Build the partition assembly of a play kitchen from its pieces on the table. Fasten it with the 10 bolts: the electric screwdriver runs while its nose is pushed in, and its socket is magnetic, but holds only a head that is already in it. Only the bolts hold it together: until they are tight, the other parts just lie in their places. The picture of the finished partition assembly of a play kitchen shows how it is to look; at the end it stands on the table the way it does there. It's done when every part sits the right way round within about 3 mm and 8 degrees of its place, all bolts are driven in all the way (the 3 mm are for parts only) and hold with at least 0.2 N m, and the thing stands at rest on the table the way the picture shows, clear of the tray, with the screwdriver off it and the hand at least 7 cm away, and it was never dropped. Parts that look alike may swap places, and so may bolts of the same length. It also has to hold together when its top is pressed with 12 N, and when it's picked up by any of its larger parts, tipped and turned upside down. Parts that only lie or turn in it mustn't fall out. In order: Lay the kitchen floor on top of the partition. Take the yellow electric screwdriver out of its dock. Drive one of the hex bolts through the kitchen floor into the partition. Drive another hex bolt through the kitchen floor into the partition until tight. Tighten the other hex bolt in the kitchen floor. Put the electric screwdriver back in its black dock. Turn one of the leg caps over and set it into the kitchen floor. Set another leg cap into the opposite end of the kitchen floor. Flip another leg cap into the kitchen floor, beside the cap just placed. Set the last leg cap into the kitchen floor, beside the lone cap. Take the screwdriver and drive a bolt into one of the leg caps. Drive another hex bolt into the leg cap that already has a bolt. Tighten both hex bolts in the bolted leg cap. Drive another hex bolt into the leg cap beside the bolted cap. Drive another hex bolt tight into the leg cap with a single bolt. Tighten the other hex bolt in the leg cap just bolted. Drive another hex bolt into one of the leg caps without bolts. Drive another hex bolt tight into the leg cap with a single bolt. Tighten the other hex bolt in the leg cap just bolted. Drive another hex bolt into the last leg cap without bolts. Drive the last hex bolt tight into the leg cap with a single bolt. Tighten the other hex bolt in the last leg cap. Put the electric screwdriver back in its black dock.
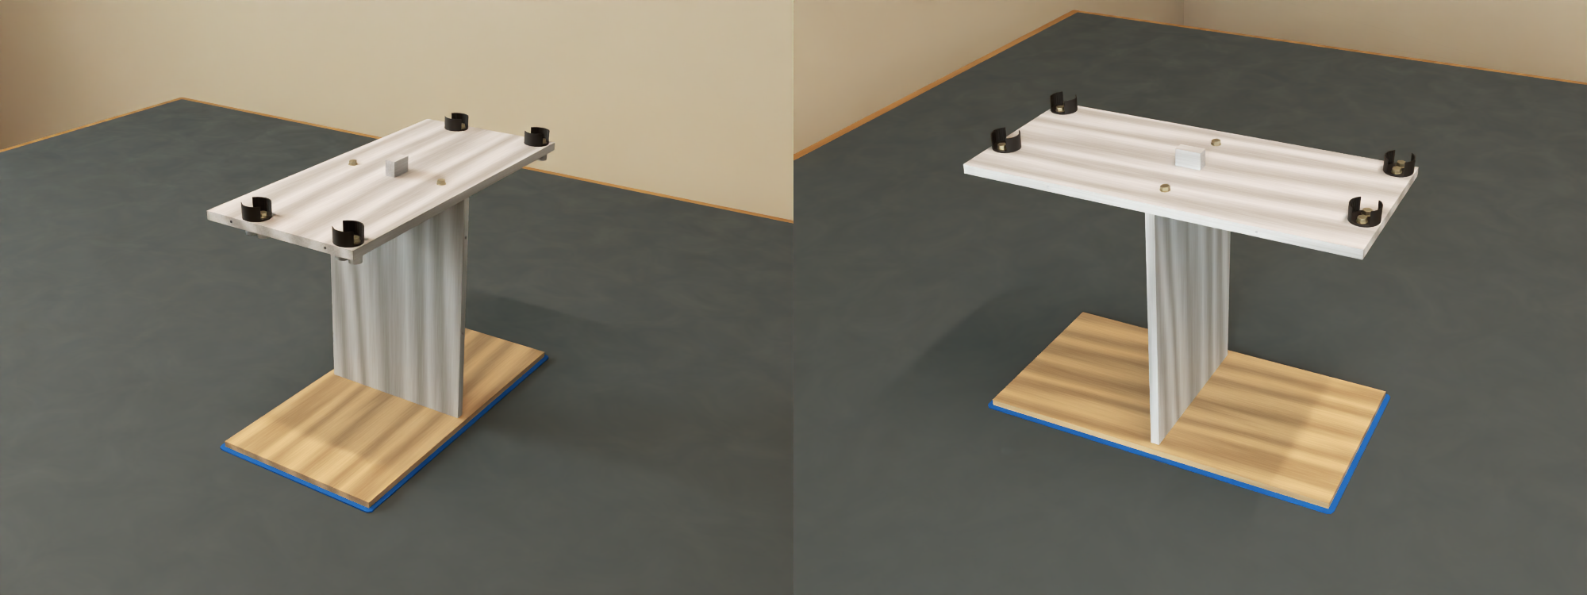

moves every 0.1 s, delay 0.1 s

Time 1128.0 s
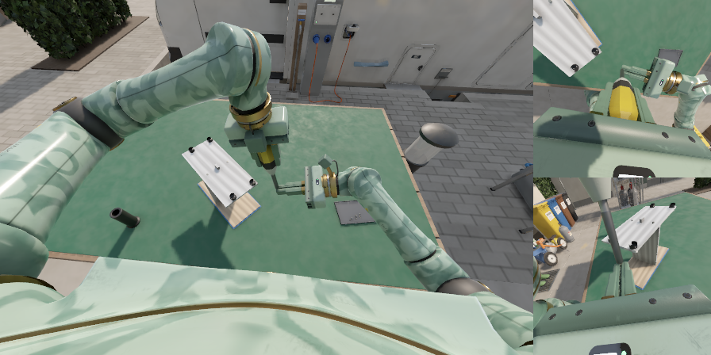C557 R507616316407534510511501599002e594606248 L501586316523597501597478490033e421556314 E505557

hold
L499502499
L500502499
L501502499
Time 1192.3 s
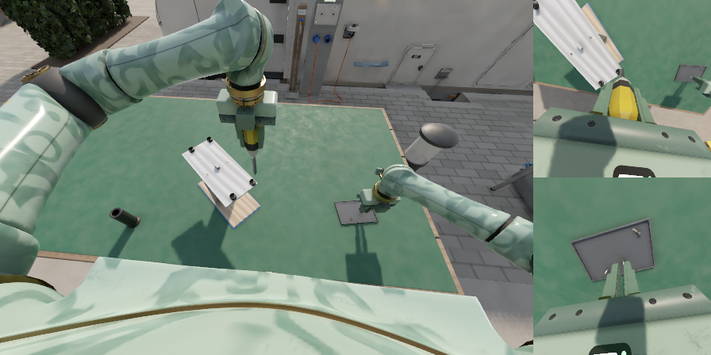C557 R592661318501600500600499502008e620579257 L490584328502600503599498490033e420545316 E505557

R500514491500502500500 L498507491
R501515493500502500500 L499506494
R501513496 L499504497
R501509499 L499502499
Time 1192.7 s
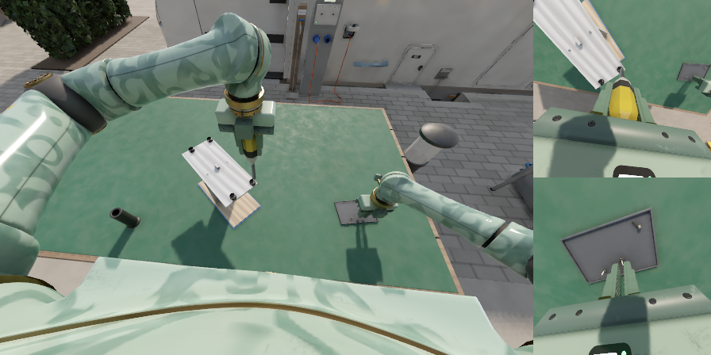C557 R592667315501600499600499499008e619582256 L489588326502600503599498490033e419547315 E505557

R501505499 L499501500
R500503499
L500500499
hold
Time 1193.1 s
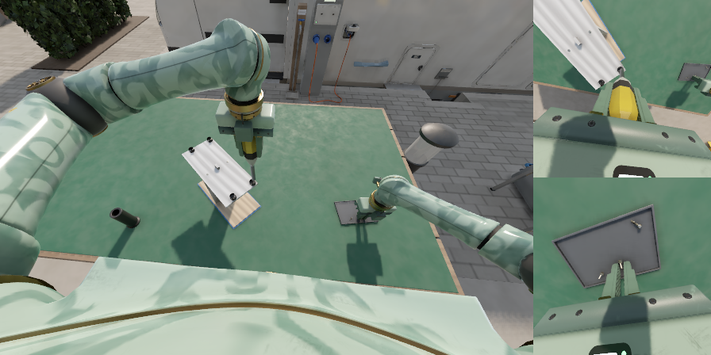C557 R592670315501600499600499499008e618583256 L489589325502600503599498490033e419548315 E505557

hold
hold
L500499499
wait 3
L500499499
hold
L500500499
hold
hold
L500499500
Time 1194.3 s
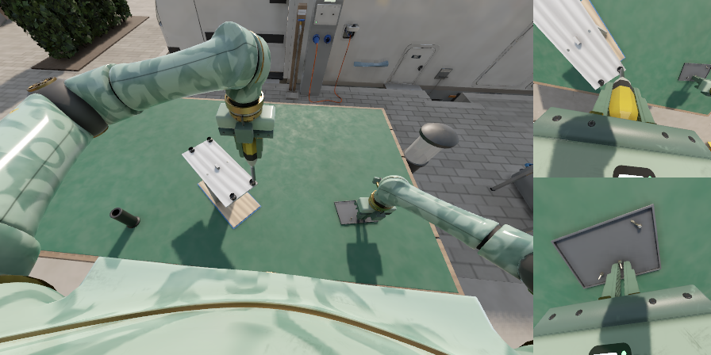C557 R592670315501600499600499499008e618583256 L489589325502600503599498490033e419549315 E505557

hold
hold
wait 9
R500500500500500500503
R500500500500500500503 L500500500
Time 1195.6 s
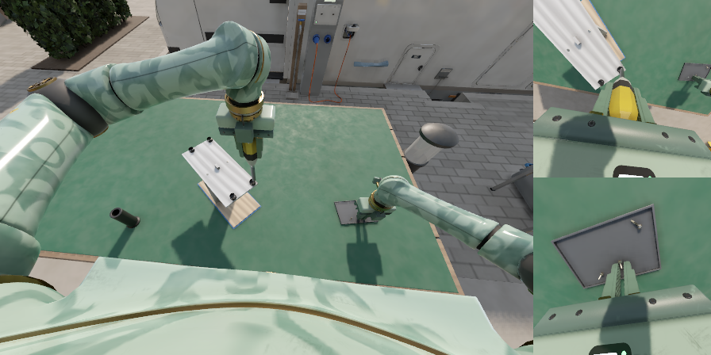C557 R592670315501600499600499499008e618583256 L489589325502600503599498490033e419549315 E505557

R500500500500500500490
L500501500
L500502500
L501503500
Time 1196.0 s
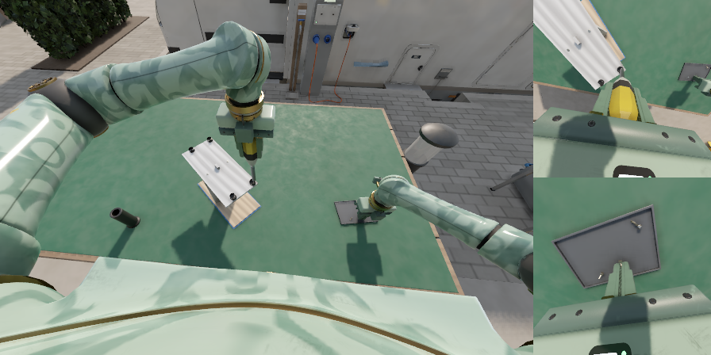C557 R592670315501600499600499499002e618583256 L489589325502600503599498490033e419549315 E505557

hold
hold
hold
L500502499
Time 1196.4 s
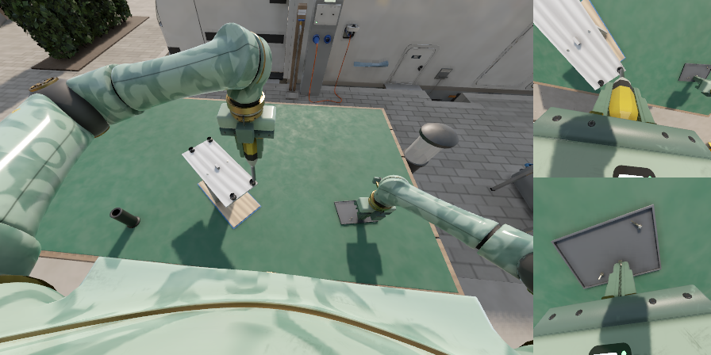C557 R592670315501600499600499499002e618583256 L490590326502600503599499490033e419549315 E505557

L499503499
L499503500
hold
hold
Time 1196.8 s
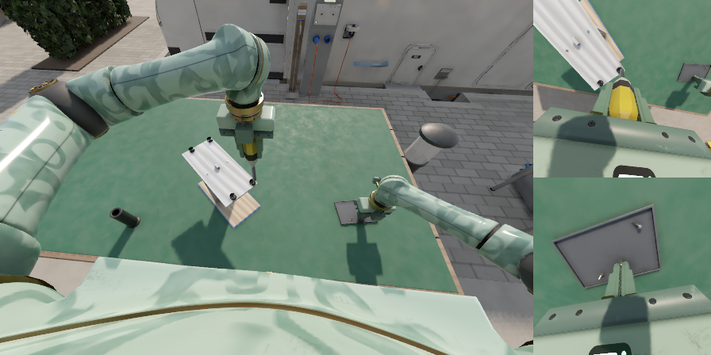C557 R592670315501600499600499499002e618583256 L490590325503600503599497490033e419549315 E505557

L500502501
hold
hold
hold
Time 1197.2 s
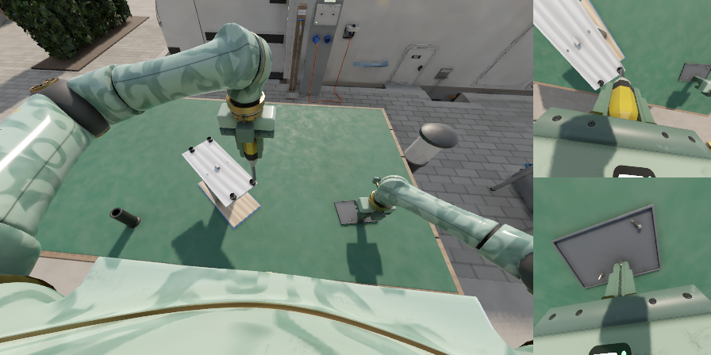C557 R592670315501600499600499499002e618583256 L490590326502600503599498490033e419549315 E505557

L499503499
hold
hold
hold
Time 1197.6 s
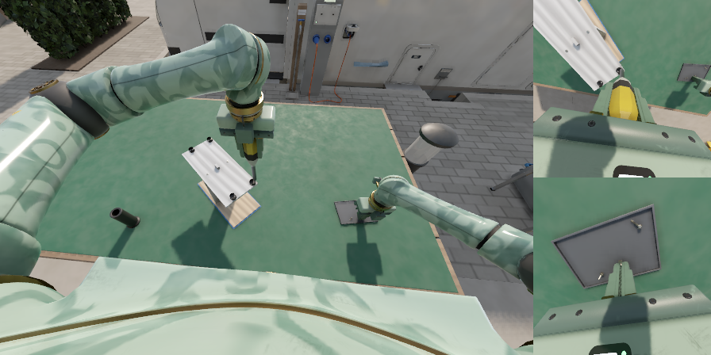C557 R592670315501600499600499499002e618583256 L490590326503600503599497490033e419549315 E505557

hold
hold
hold
hold
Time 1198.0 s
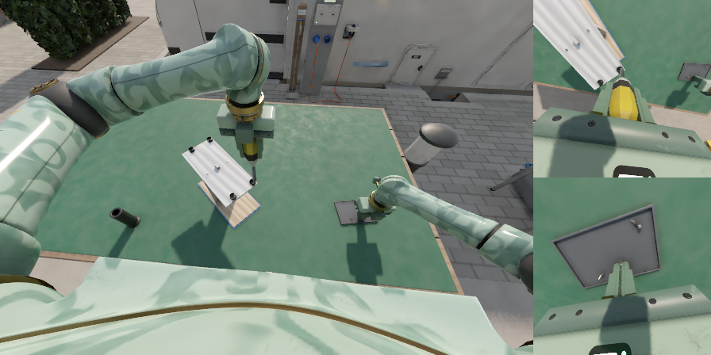C557 R592670315501600499600499499002e618583256 L489590326502600502599498490033e419549315 E505557

hold
R500498500
R500496499 L499501500
R497493500 L498501500
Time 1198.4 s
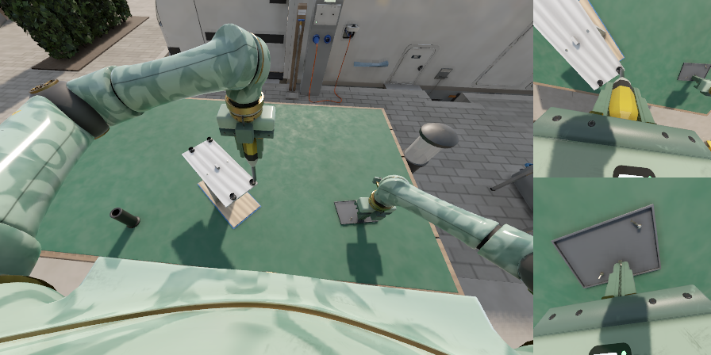C557 R592670315501600499600499499002e618583256 L490590326503600502599497490033e419549315 E505557

R492490500501498501500 L499500500
R485488501501495502500 L499500500
R476487503501490504500 L499500500
R466490505501486505500 L499500500
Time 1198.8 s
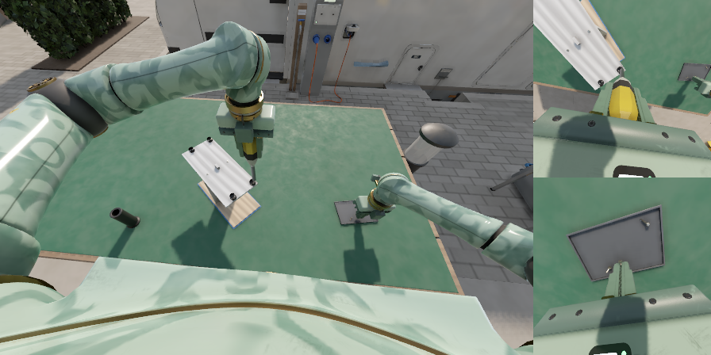C557 R586665315498600501600502507002e619582256 L489589326502600503599498490033e418549315 E505557

R458496506501483507500 L499499500
R452500506502481508500 L499498500
R452501506503480508500 L499497500
R451500505504481508500 L499498500
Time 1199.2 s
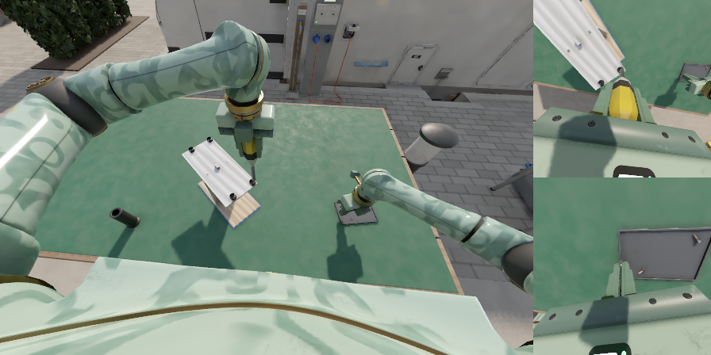C557 R570664317489599501595510529002e615584259 L489589326502600503599498490033e419548315 E505557

R448499505505481508500 L499503499
R447498505505481508500 L499505499
R450497507505481508500
R452497507506481508500 L499503500
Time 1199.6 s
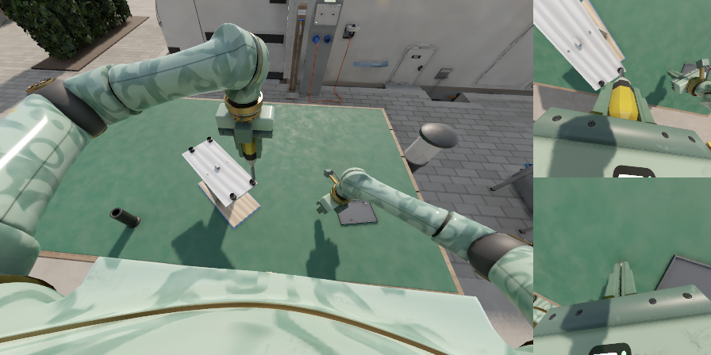C557 R546664321476597503579518558002e604591266 L489590326502600503599498490033e418549315 E505557

R453499505507481508500 L500502501
R451500503508481508500 Le502506500
R450499504508482507500 L501502500
R448498505508482507500 L500503499
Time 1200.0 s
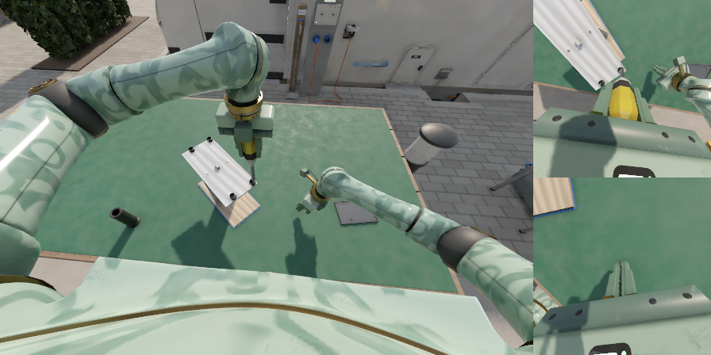C557 R528663322466594504560519577002e597594269 L489590326502600502599498490033e419549315 E505557

R448497506509482508500 L500501498
R449498505510482508500
R451497504510483507500 L500498499
R452498503510484507500
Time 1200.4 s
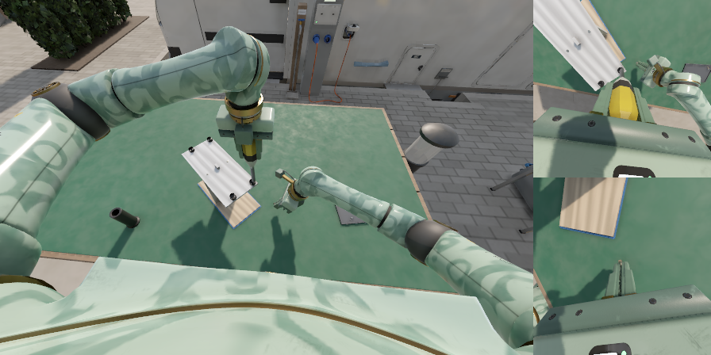C557 R506663324454589505536513592002e585597273 L489591325502600503599498490033e419550315 E505557

R453499504510485507500
R458501504510487506500
R467503504508490505500
R479505503505494503500
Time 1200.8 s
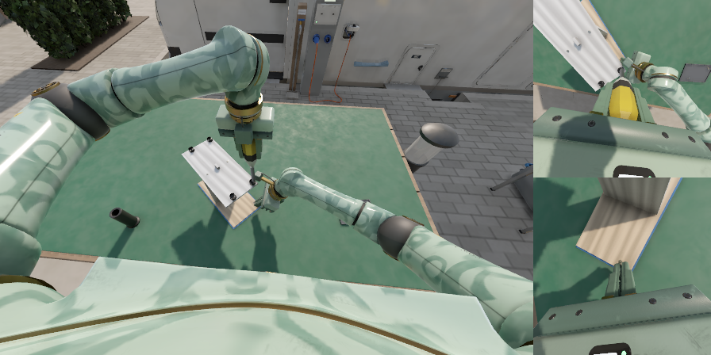C557 R486663326445583506513502599002e569600277 L489591325502600503599498490033e419550315 E505557

R490505502
R497505501
R498506500500500500500
R498507500
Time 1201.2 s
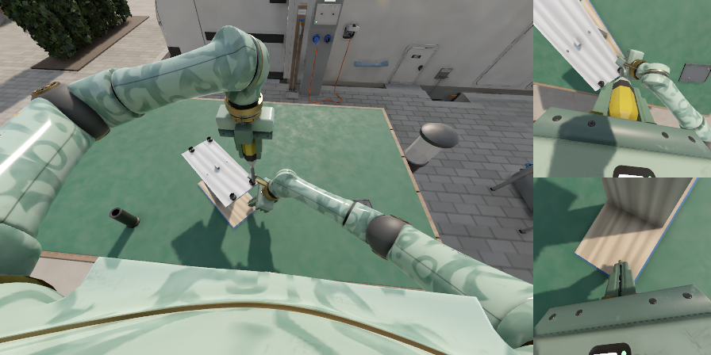C557 R483665327444582506511500599002e566600277 L489591325502600503599498490033e419550314 E505557

R498506500
R499504500
R500503500
R501503500
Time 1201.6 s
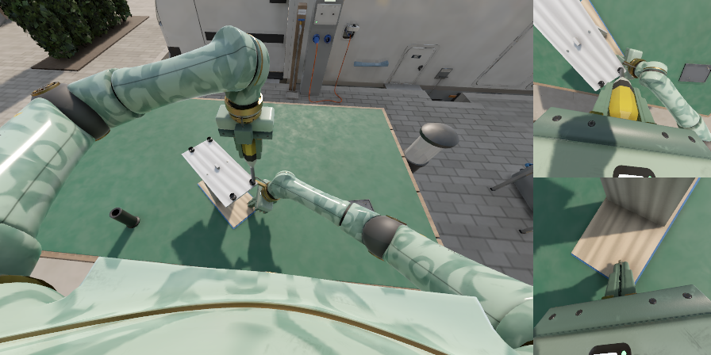C557 R482667327444582506511500599002e564600277 L489591325502600503599498490033e419550314 E505557

R500502500
hold
hold
hold
hold
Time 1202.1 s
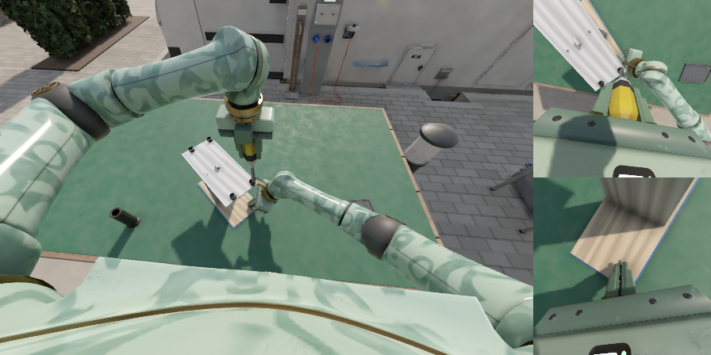C557 R482668327444582506511500599002e563600277 L489591326502600503599498490033e419550315 E505557

hold
hold
hold
L500499500
L500500500
L501501500
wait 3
